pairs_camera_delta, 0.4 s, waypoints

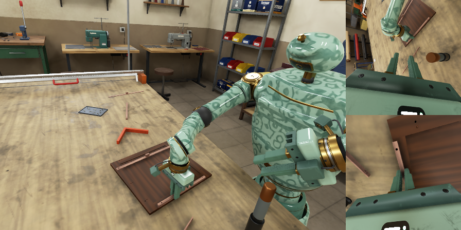R 8 279 725, -8 89 45, -64 -39 66, 8. L 208 117 471, -69 32 65, 58 79 22, 26. Base. Camera 598, 8 -89 -45

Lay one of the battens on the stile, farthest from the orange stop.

R: position x=+0 y=+1 z=+0 grip=+13 | L: position x=+0 y=+0 z=+0 | base forward=+0 left=+0 turn_left=+0.0
